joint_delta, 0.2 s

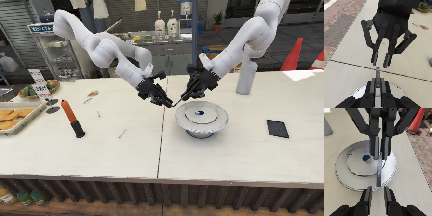R joints -51 59 -81 108 22 43 63, 470 -162 202, 0 71 -71, 100 0 0, 23. L joints 12 32 -18 96 -47 43 84, 474 -78 235, -3 -70 -71, -97 -15 19, 8. Camera 1041 -112 574, -81 -11 -58, -8 99 -8

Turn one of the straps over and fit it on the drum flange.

R500500500499500501500500 L517496529503476509376492
